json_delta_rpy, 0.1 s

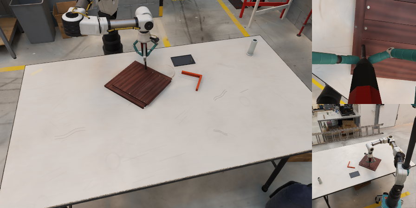R 430 -324 857, 0 0 -100, -61 -79 0, 18, tips 0 -15 166, 13 7 166, -15 8 166. Base. Camera 903 -1390 1783, -23 61 -76, 93 36 1

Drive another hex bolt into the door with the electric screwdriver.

{"arm": {"position": {"x": 0.6, "y": 0.8, "z": -0.2}, "rotation": {"roll": -0.7, "pitch": 0.8, "yaw": 0.0}, "grip": 0.02}}
